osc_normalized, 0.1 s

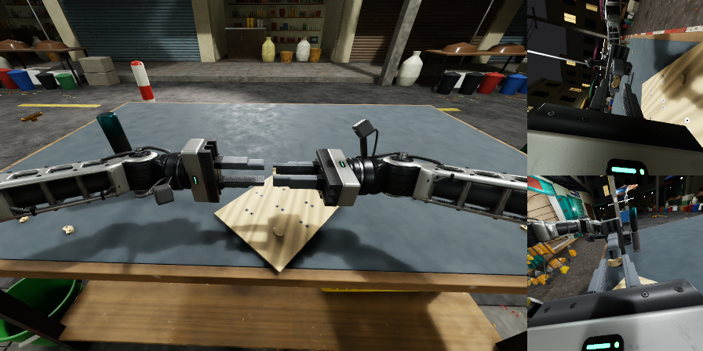R 415 -10 139, -2 100 0, 100 2 0, 25. L 415 28 141, 2 -100 0, 0 0 -100, 26. Base. Camera 127 4 355, 79 4 -61, 5 -100 0

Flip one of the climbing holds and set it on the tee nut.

[0.000, 0.000, 0.000, 0.000, 0.000, 0.000, 1.00, 0.001, -0.019, -0.006, 0.000, 0.000, 0.000, 0.53, 0.000, 0.000, 0.000]
